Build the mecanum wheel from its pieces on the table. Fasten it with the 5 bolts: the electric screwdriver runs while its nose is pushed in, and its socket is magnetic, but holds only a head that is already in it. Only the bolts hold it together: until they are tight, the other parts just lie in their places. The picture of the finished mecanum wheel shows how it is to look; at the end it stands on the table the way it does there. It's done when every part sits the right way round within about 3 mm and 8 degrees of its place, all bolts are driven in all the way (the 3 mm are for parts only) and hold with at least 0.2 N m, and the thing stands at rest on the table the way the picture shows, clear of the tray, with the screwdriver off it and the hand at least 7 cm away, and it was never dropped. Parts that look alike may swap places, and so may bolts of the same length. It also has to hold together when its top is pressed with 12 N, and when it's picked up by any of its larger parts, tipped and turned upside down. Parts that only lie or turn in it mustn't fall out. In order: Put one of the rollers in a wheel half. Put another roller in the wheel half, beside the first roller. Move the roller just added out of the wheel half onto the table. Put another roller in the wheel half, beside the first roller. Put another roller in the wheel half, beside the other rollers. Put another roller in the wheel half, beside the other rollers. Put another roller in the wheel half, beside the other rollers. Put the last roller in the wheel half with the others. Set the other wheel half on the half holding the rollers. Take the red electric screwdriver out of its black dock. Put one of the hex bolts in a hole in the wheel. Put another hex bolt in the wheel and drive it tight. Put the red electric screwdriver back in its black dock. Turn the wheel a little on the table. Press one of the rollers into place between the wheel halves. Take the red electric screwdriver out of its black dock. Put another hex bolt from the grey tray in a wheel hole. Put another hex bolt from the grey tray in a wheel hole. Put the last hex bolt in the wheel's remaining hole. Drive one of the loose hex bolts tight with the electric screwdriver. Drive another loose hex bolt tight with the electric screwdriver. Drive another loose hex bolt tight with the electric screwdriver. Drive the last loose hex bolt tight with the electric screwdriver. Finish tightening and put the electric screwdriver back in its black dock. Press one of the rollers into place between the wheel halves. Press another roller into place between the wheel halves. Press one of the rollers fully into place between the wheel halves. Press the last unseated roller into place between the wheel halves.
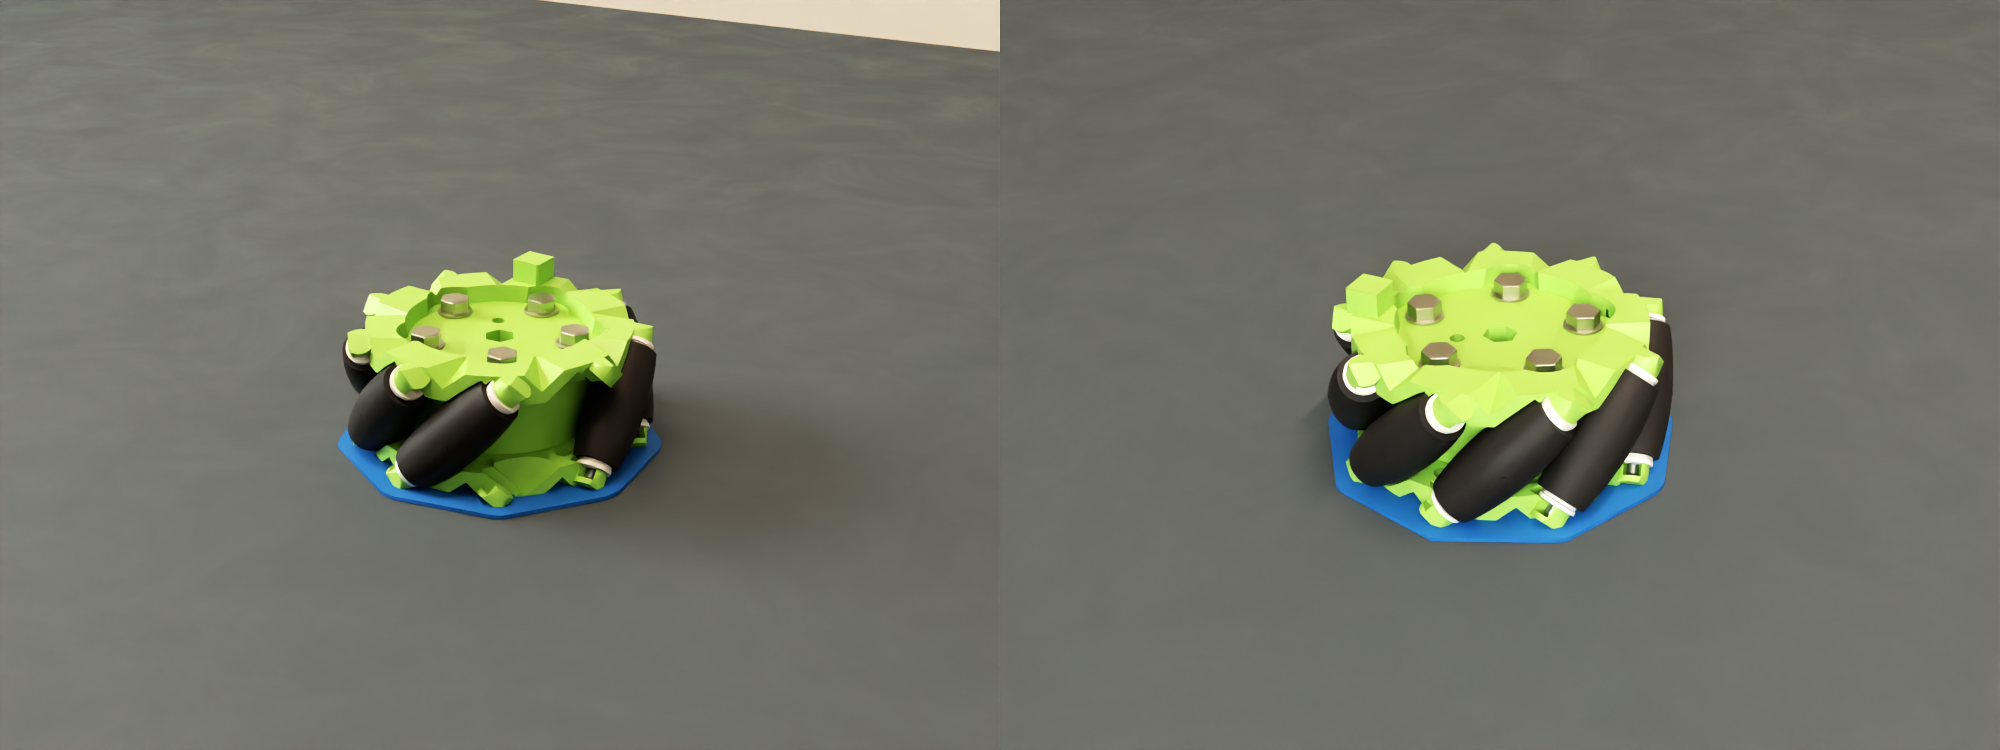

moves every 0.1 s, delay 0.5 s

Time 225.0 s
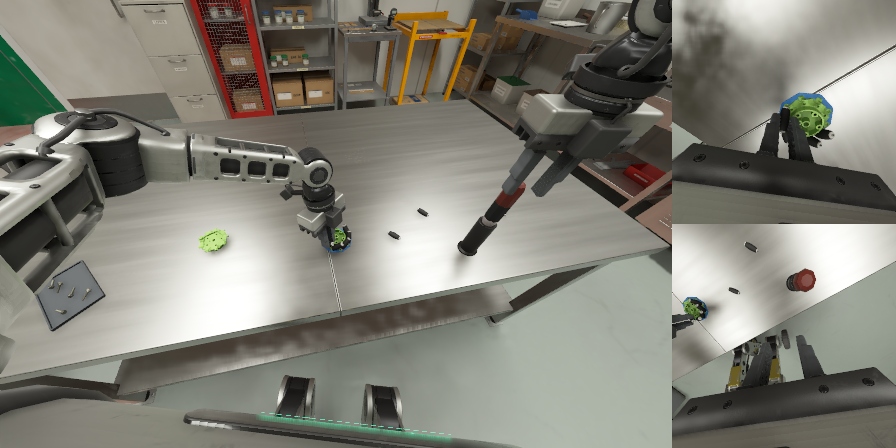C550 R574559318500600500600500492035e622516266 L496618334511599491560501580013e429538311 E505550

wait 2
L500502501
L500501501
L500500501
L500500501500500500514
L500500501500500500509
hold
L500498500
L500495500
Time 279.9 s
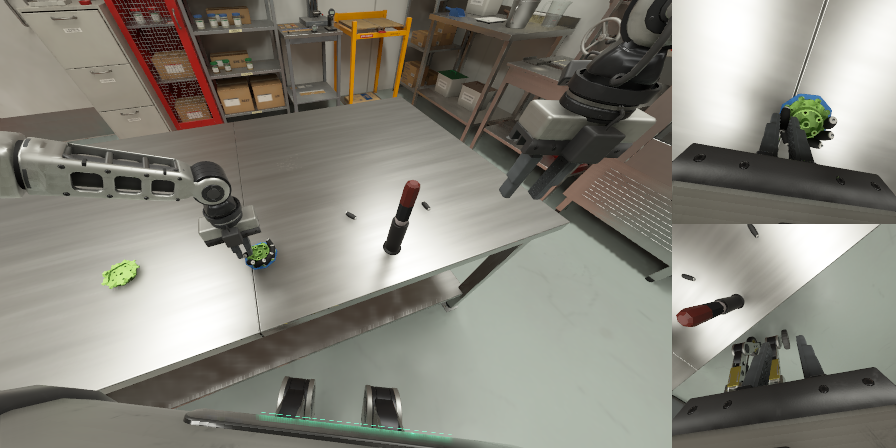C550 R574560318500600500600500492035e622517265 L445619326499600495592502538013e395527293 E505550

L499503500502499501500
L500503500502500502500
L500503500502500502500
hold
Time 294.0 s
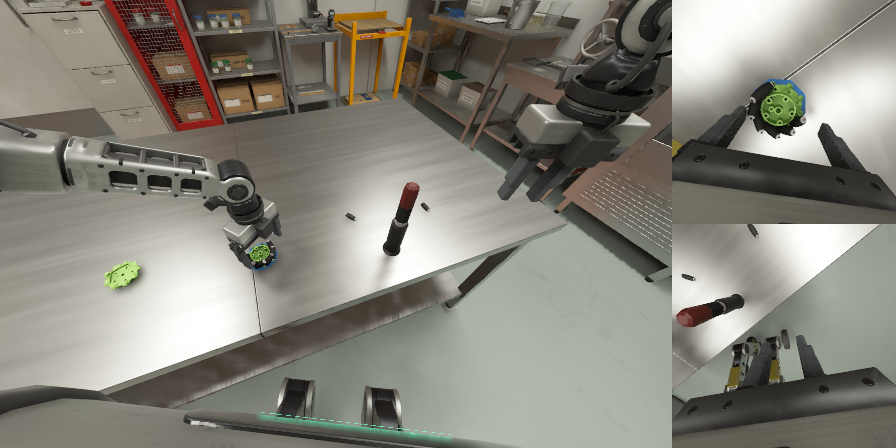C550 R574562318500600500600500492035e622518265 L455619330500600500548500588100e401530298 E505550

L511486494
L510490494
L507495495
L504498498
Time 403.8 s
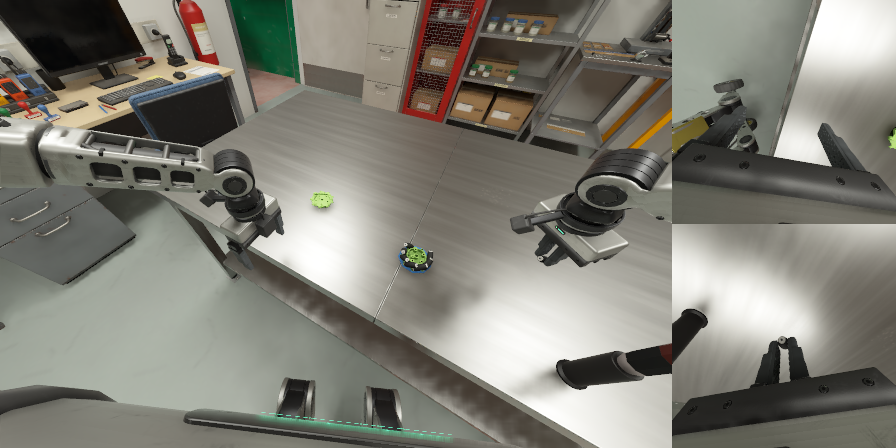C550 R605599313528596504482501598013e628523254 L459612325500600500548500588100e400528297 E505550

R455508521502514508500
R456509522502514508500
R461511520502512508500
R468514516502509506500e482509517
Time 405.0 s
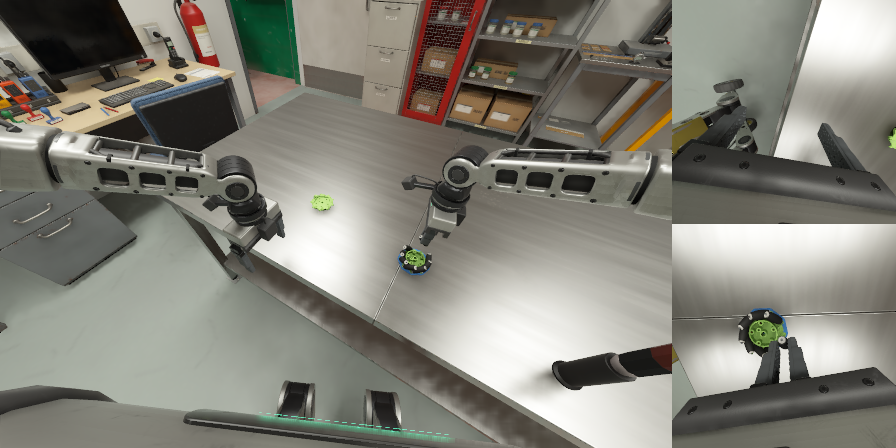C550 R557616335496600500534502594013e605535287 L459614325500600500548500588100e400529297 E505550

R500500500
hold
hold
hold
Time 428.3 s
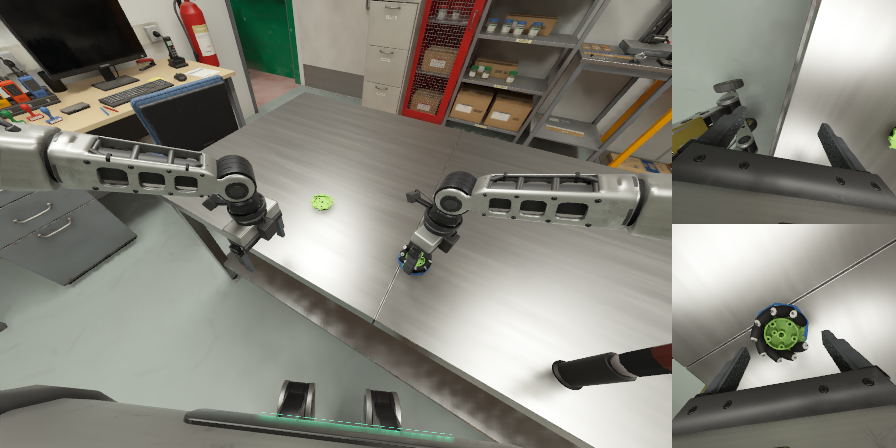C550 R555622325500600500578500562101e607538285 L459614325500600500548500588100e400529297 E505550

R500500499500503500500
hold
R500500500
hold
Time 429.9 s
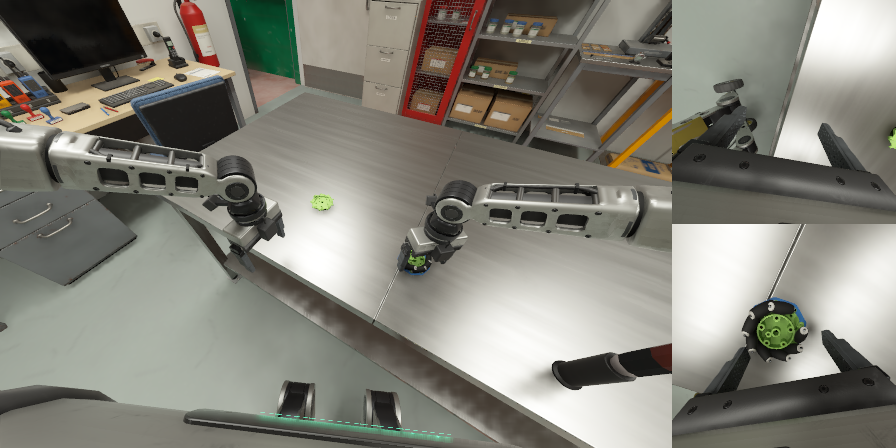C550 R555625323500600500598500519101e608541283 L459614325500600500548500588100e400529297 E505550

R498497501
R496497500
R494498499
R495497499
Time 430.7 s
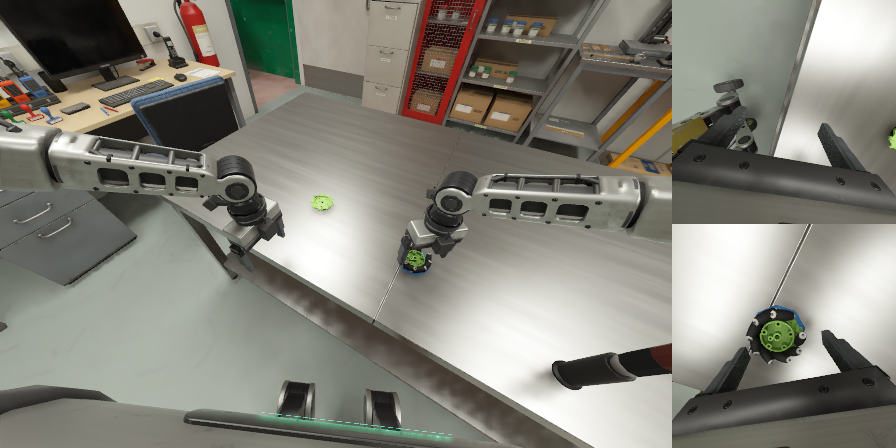C550 R554622326500600500598500519101e607539285 L459614325500600500548500588100e400529297 E505550

R495489519
R495492518
R497495514
R499497508
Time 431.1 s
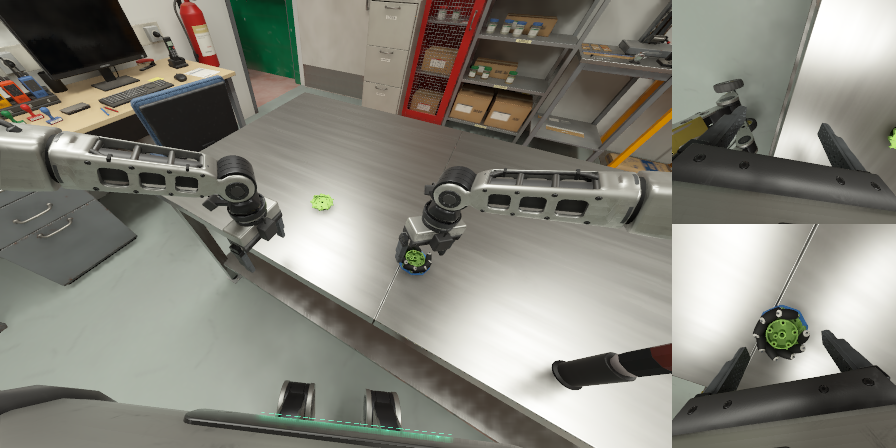C550 R553619327500600500598500519101e606538285 L459614325500600500548500588100e400529297 E505550

R499499504
hold
hold
hold
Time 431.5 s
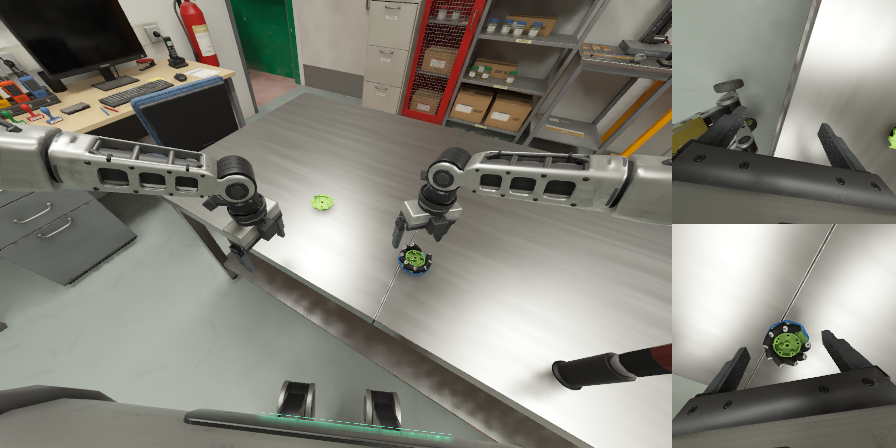C550 R551615335500600500598500519101e602537289 L459614325500600500548500588100e400529297 E505550

hold
hold
hold
hold
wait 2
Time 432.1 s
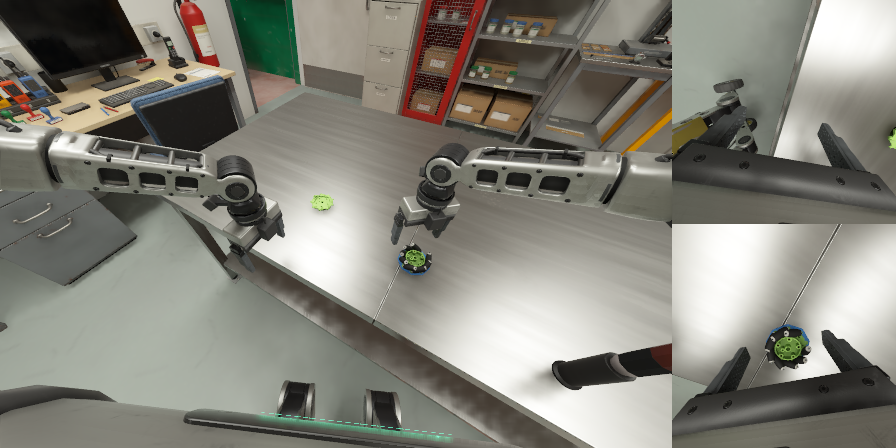C550 R551614336500600500598500519101e601537290 L459614325500600500548500588100e400529297 E505550

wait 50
R500500498500504500500
R500501495500508500500
R500503490500515500500e504498497
R500505486500523500500
R500505483500528500500
R500506481500530500500
R499507484500528500500
R499509487500524500500
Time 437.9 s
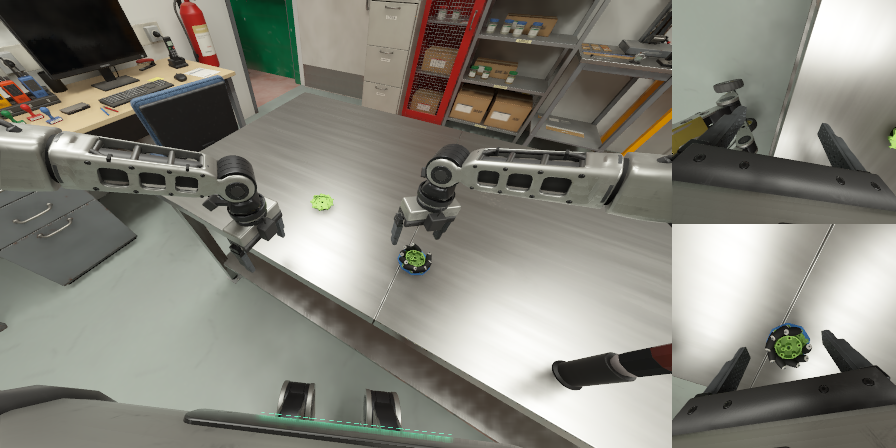C550 R551614335500600500599500513101e602537289 L459614325500600500548500588100e400529297 E505550

R500512491500516500500
R500513495500508500500e499504500
R500512498
R499508500
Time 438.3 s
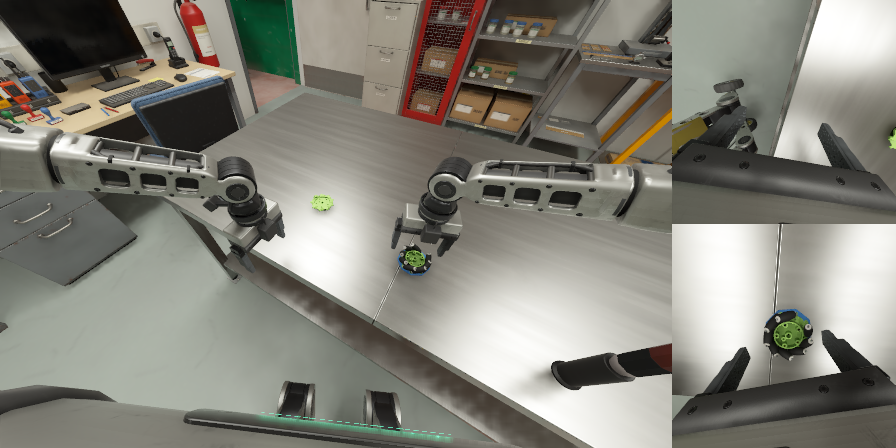C550 R551617328500600500597500475101e605538287 L459615325500600500548500588100e400529297 E505550

R501506499
R503504499500500500500
R504502499
R503501499
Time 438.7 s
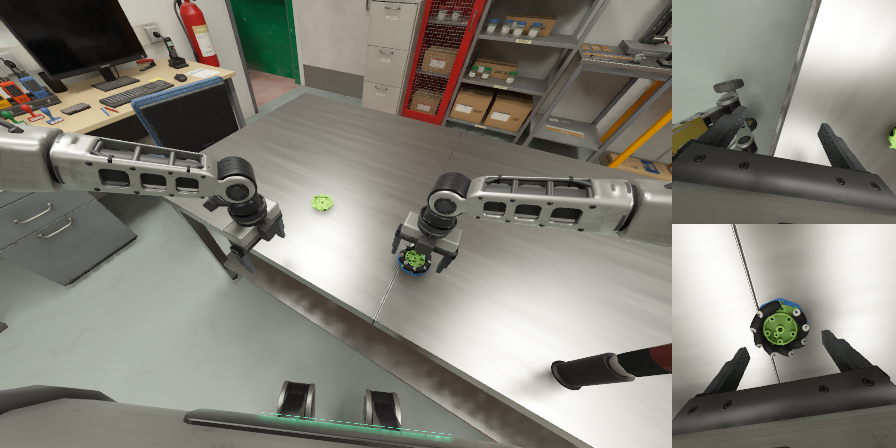C550 R551622324501600500587500451101e606541285 L459615325500600500548500588100e400529297 E505550

R504498500
R506495502
R505494503
R502497503
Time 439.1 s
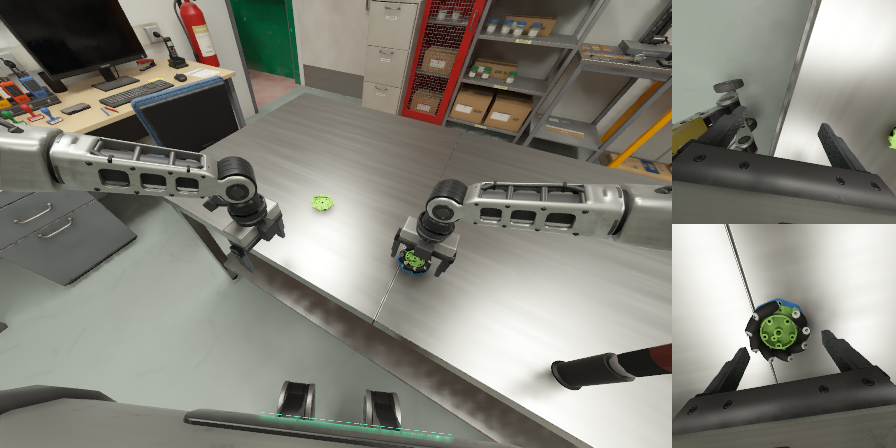C550 R551625323500600500587500451101e606542285 L459615325500600500548500588100e400529297 E505550

R499498502
R498497502
R496497503
R495498504
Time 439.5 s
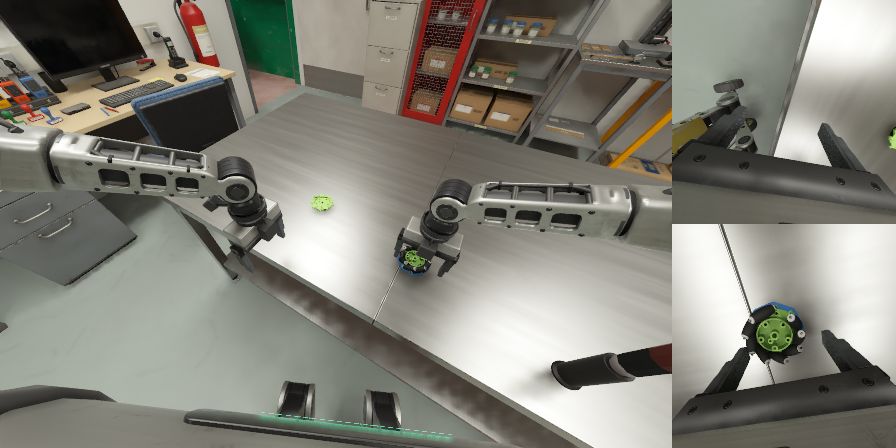C550 R553624323500600500587500451101e607541284 L459615325500600500548500588100e400529297 E505550

R496499503500496500500
R499500501500491500500
R502501500500483500500
R504502499500475500500
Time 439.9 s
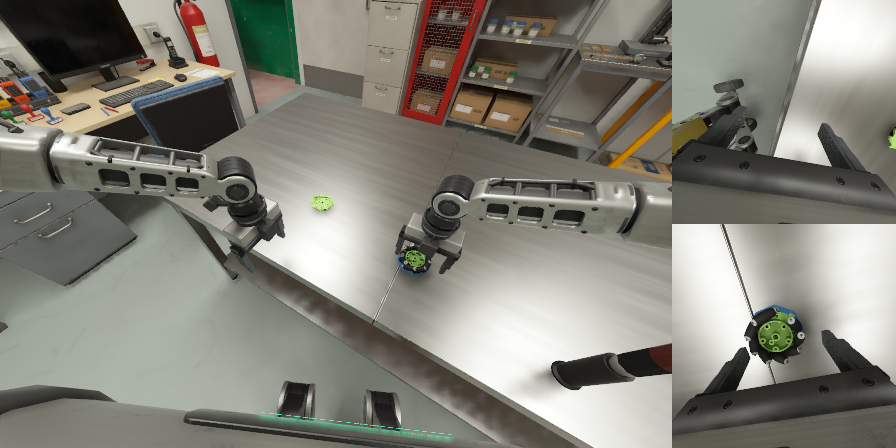C550 R553623324500600500587500451101e607541284 L459615325500600500548500588100e400529297 E505550

R504502499500469500500e502496500
R504502500500467500500
R504502500500466500500
R504502499500465500500
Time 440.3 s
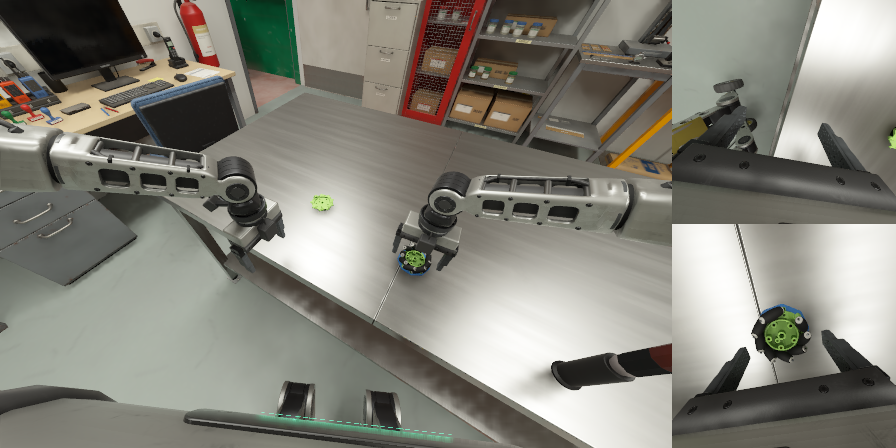C550 R552622326500600500590500457101e606541285 L459615325500600500548500588100e400529297 E505550

R504503499500465500500
R503502500500466500500e500496501
R503502500500467500500
R503501500500469500500
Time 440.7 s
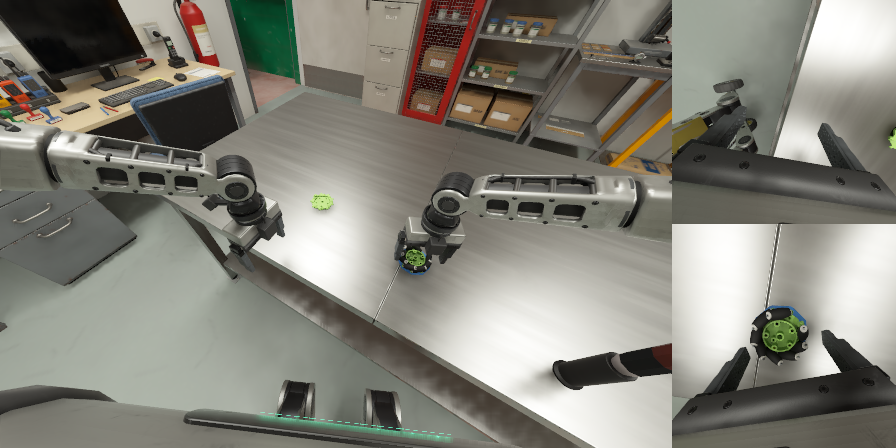C550 R553622325500600500600500498101e606539285 L459614325500600500548500588100e400529297 E505550

R503501500500476500500
R502501500500484500500
R502502501500492500500
R503503503500497500500
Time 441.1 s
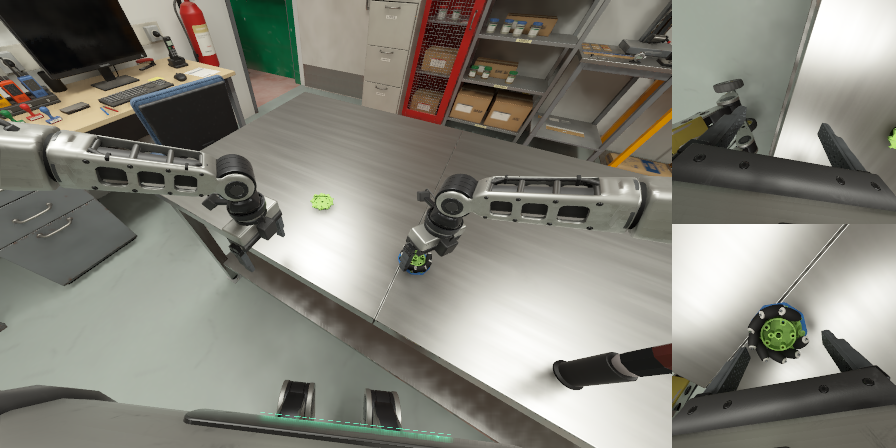C550 R555623325500600500588500547101e607538285 L459614325500600500548500588100e400529297 E505550

R503503503
R501502502
R499498504
R497495506
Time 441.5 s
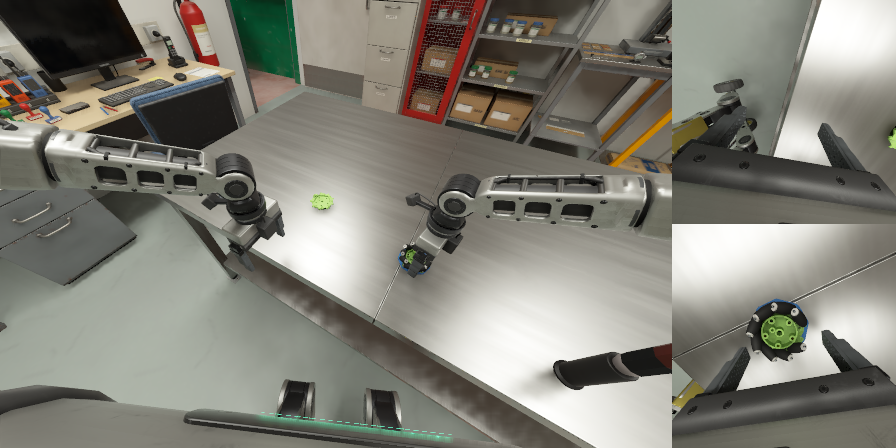C550 R556623325500600500565500576101e607537285 L459613325500600500548500588100e400528297 E505550

R497494506
hold
R499498500
R498497498
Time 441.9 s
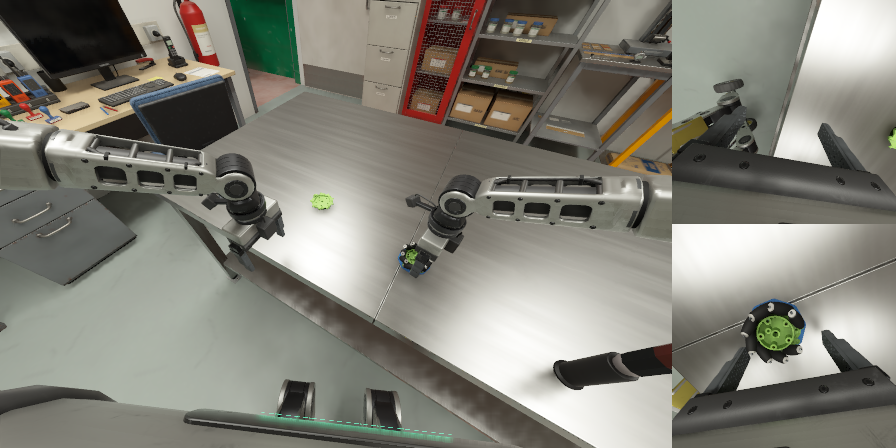C550 R557624326500600500563500578101e607538285 L459613325500600500548500588100e400528297 E505550

R496496497
R496498496
R497499496500504499500
R498500497500510500500
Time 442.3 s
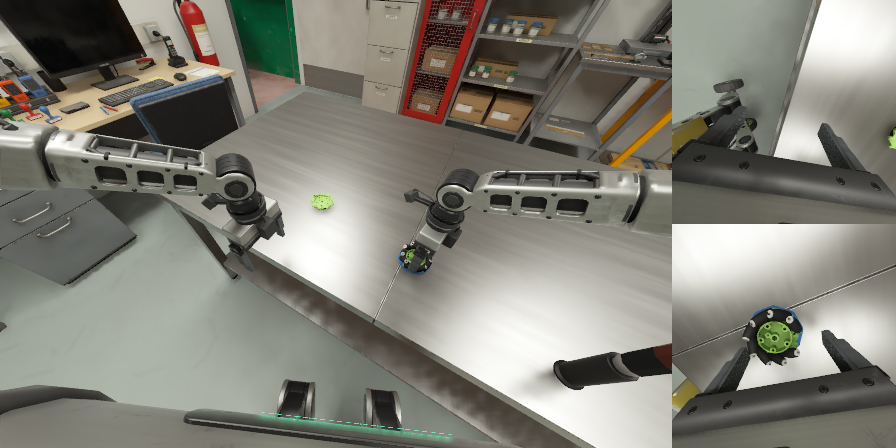C550 R556622328500600500563500577101e606537286 L459613325500600500548500588100e400528297 E505550

R499502497500520500500e500499500
R499503495500528500500
R499503494500533500500
R499503494500533500500
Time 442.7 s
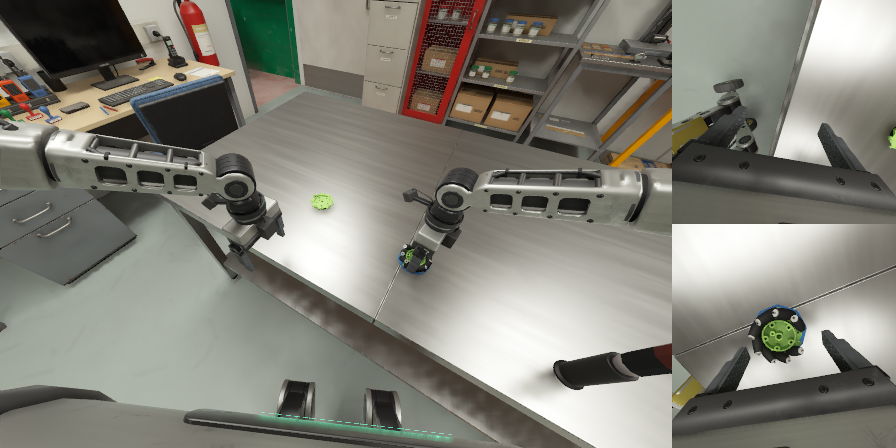C550 R555621327500600500563500577101e606537286 L459613325500600500548500588100e400528297 E505550

R499502496500527500500
R499502498500518500500
R501502499500510500500
R504503499
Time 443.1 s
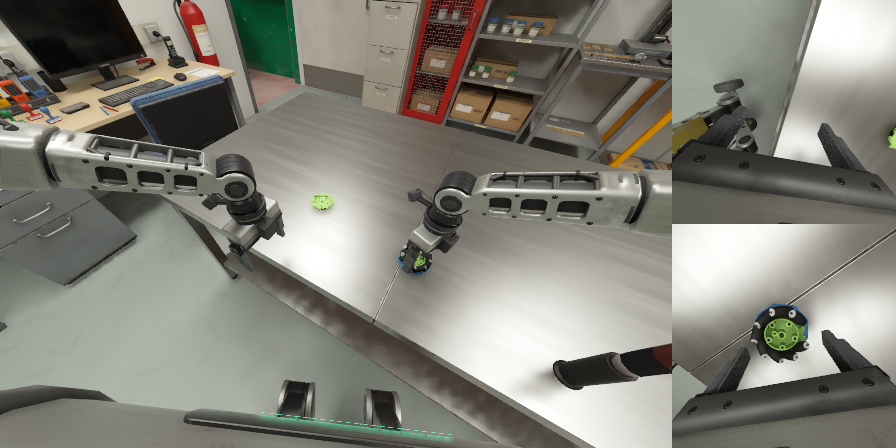C550 R554622325500600500582500558101e606537286 L459614325500600500548500588100e400529297 E505550

R504502500
R503502501
R502498504
R502495506e499494502
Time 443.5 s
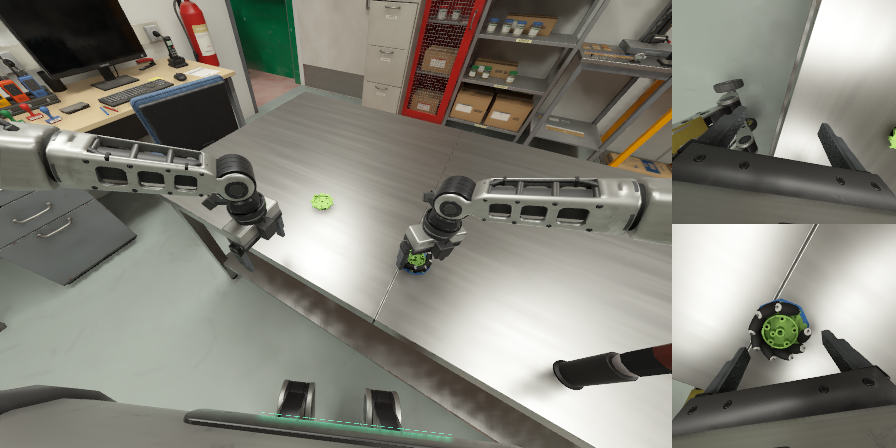C550 R554623324501600500598499522101e607539285 L459614325500600500548500588100e400529297 E505550

R501494506
hold
R498498501
R497497501
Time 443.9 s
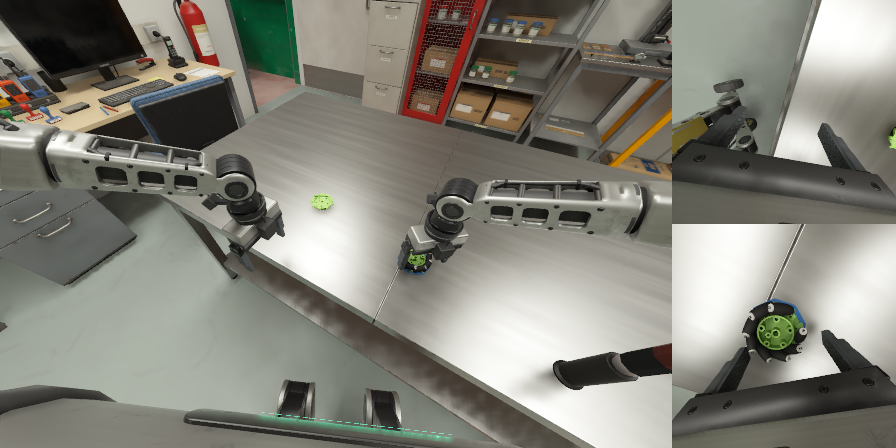C550 R555624324501600500598499518101e608540284 L459614325500600500548500588100e400529297 E505550

R495497500
R494498500
R496496500
R498494501
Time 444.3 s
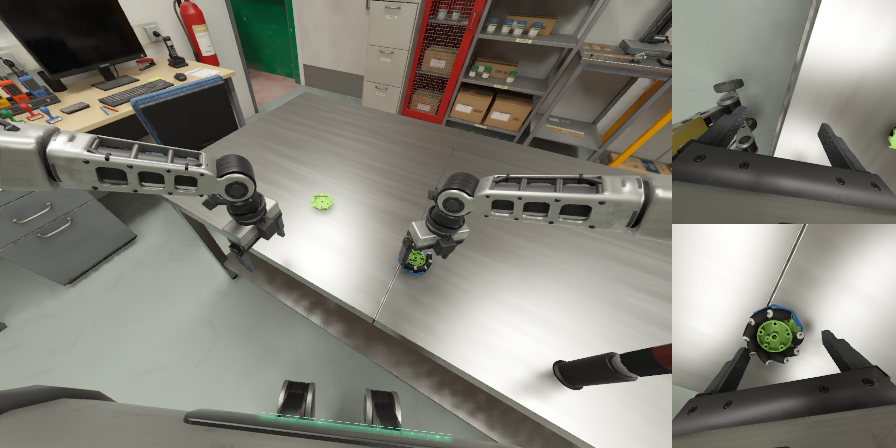C550 R556622325501600500598499518101e607538285 L459614325500600500548500588100e400529297 E505550

R498490505
R497487510
R496488516
R495490520
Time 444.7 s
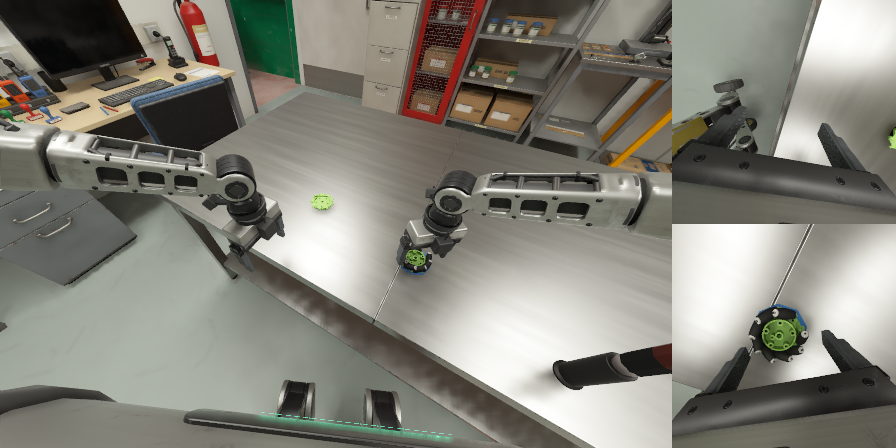C550 R554621326500600500598500519101e606538285 L459614325500600500548500588100e400529297 E505550

R496493518
R497496512
R499498506
hold
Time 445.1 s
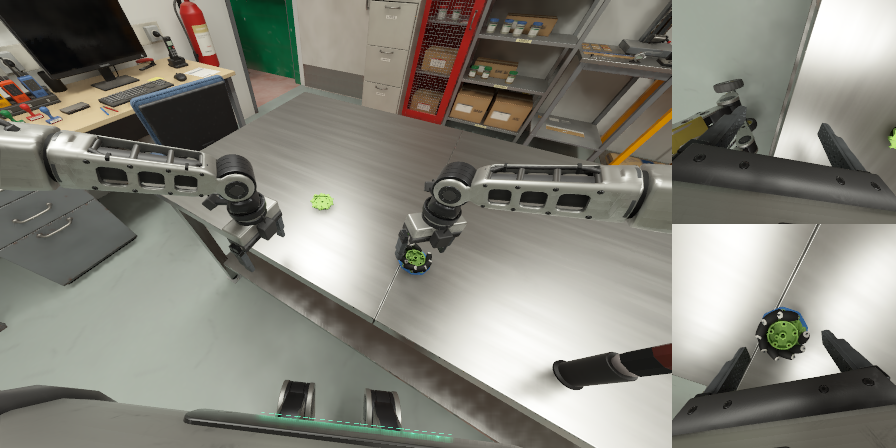C550 R553617328500600500598500519101e606536286 L459614325500600500548500588100e400529297 E505550

hold
R500500500
hold
hold
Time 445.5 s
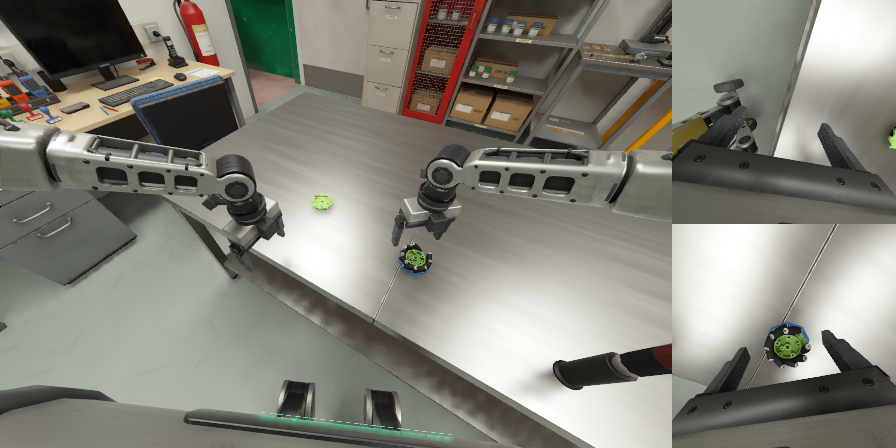C550 R551614335501600500598499518101e602536289 L459614325500600500548500588100e400529297 E505550

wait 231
R501500499500498500500
R502501497500494500500
R503502494500488500500
R504504490500480500500e506497495
R506505487500474500500
R508505485500470500500
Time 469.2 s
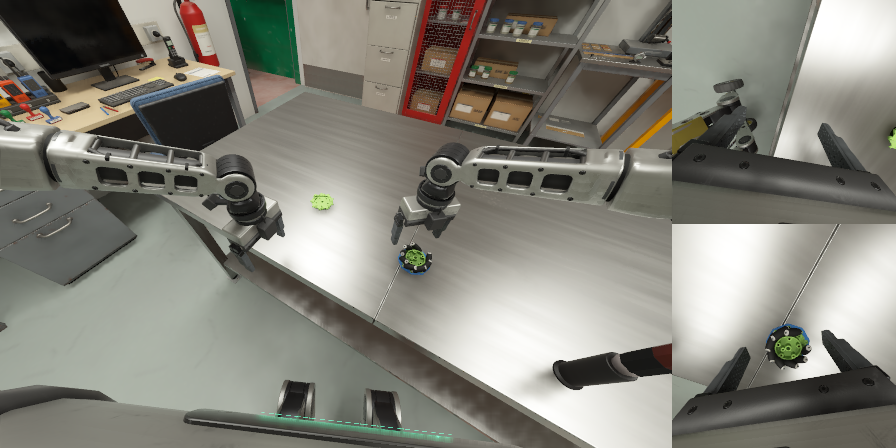C550 R551614335500600500598499519101e601536290 L459614325500600500548500588100e400529297 E505550

R508507485499471500500
R507508488500475500500
R505510491500481500500
R503513495500489500500
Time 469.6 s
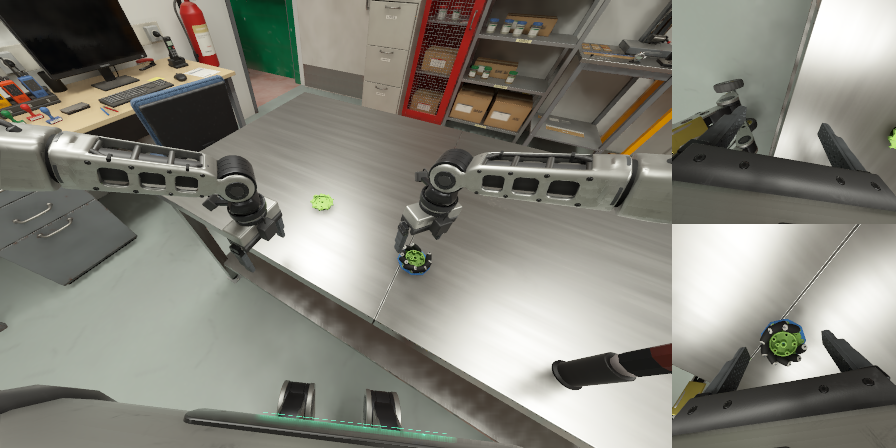C550 R552616332500600500591500540101e603537288 L459615325500600500548500588100e400529297 E505550

R501513498500495500500
R500509500
R500506501
R502504502
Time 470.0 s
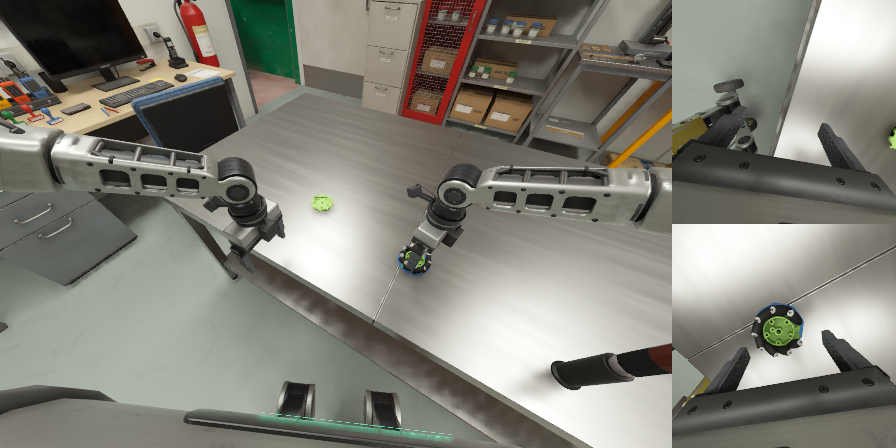C550 R556619326500600500568500573101e607537285 L459615325500600500548500588100e400529297 E505550

R503503503
R503502503
R501500503
R499496505
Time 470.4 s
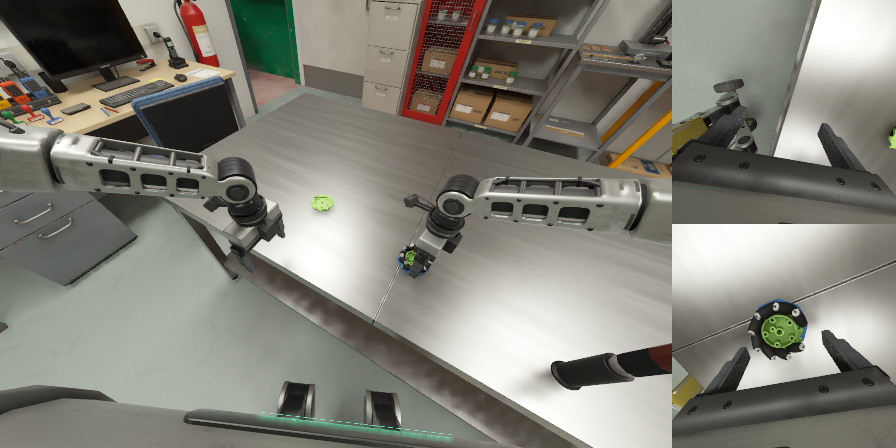C550 R556624326500600500563500578101e607539284 L459615325500600500548500588100e400529297 E505550

R498495505
R498497503
R498498501
R498497500
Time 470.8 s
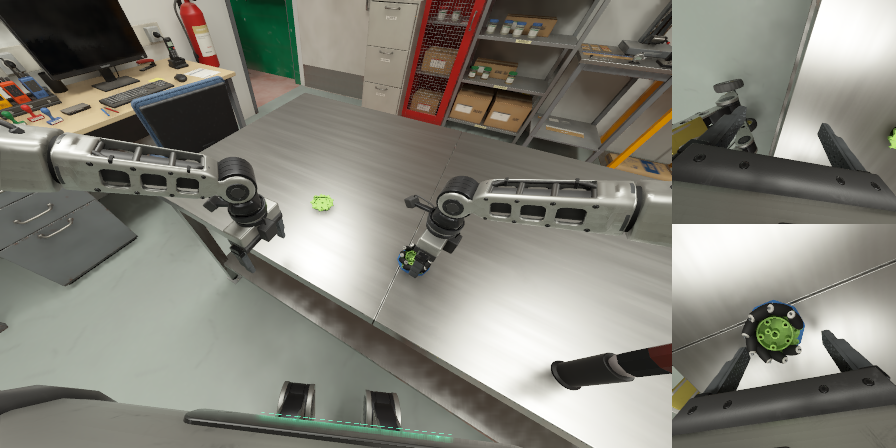C550 R557625327500600500563500578101e607540284 L459615325500600500548500588100e400529297 E505550

R497497498
R496498496e499496502
R496499495500497500500
R496500497500492500500
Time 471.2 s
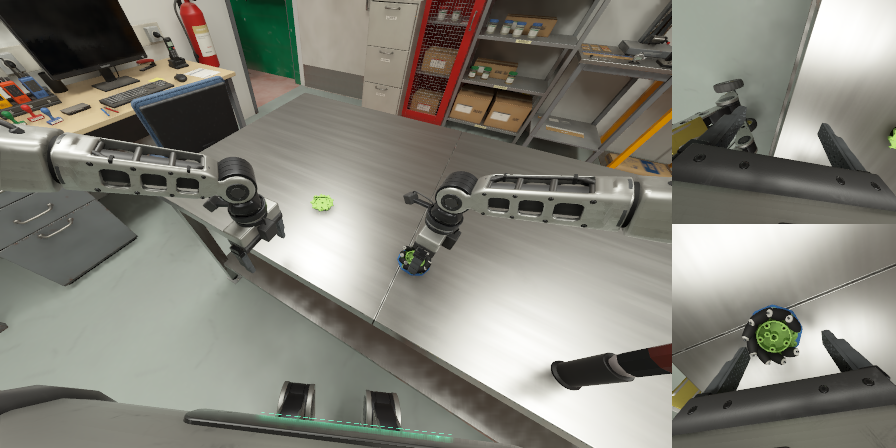C550 R556624328500600500563500578101e606539285 L459615325500600500548500588100e400529297 E505550

R496500499500483500500
R495502499500473500500
R493502498500466500500
R492502498499462500500
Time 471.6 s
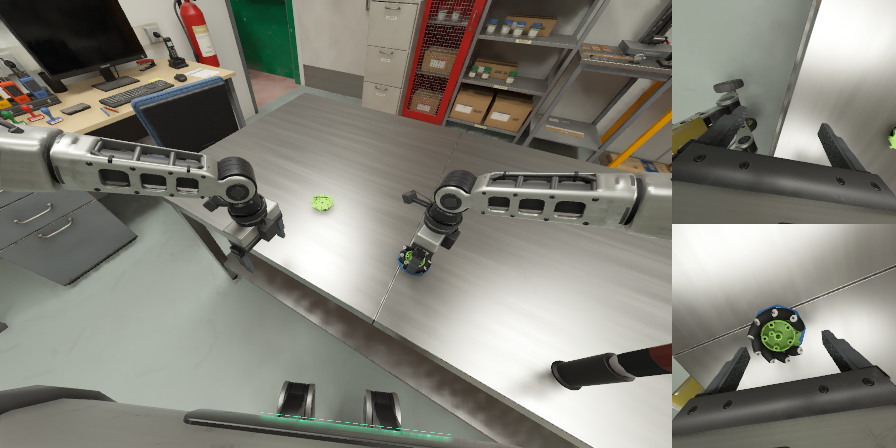C550 R555622327500600500562500579101e606538286 L459615325500600500548500588100e400529297 E505550

R493502499500462500500e494497506
R493503499500463500500
R493502499500467500500
R495501500500476500500
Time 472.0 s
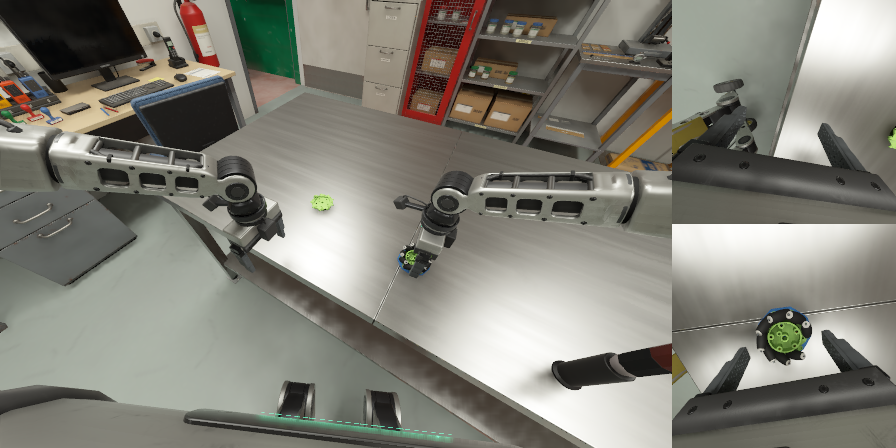C550 R552622326500600500530500595101e605538286 L459615325500600500548500588100e400529297 E505550

R498502499500486500500
R500503497500494500500
R501503496
R501502497
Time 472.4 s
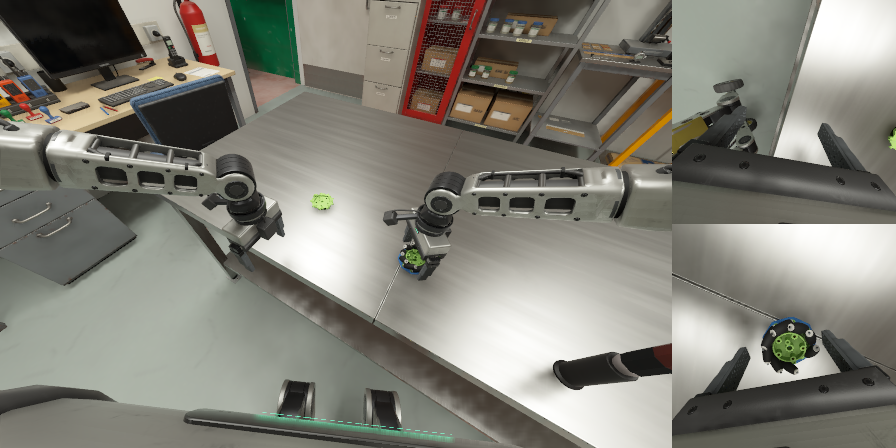C550 R550622326500600500482500598101e603536288 L459614325500600500548500588100e400529297 E505550

R502500498
R505496499
R507494499
hold
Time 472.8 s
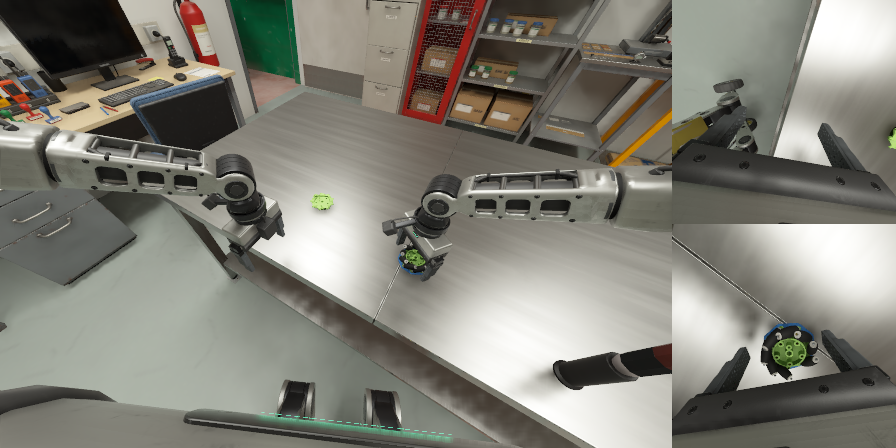C550 R549623325500600500464500593101e602537289 L459614325500600500548500588100e400529297 E505550

R501498501
R500497503
R500496504
R499497505
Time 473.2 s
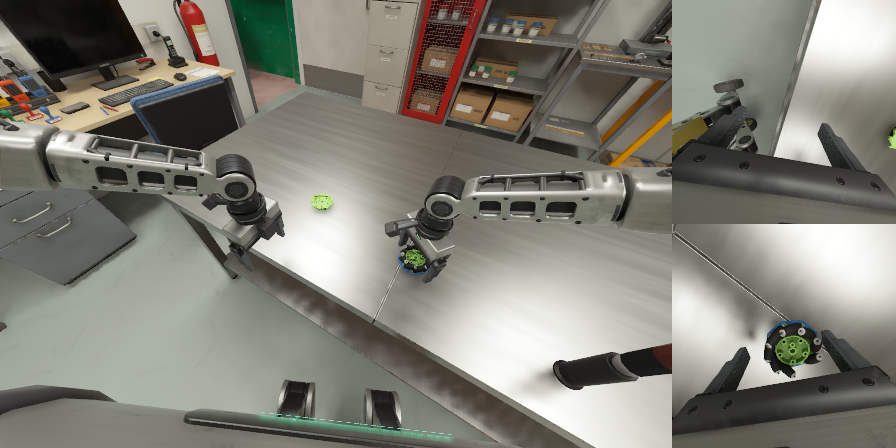C550 R550623324500600500464500593101e604537288 L459614325500600500548500588100e400529297 E505550

R498497505
R498494503
R496490500
R491485498
